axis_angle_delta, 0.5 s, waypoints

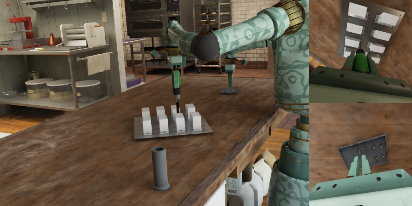R 495 -385 39, 0 0 -100, -22 98 0, 10. L 480 301 185, 0 1 -100, 57 -82 0, 34. Base. Camera -202 1546 476, 52 -82 -25, -85 -52 -7

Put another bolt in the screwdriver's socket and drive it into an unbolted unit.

right position: 0.0 0.0 0.0
left position: -0.1 0.0 -0.2; gripper: 0.1
base: 0.0 0.0 0.0
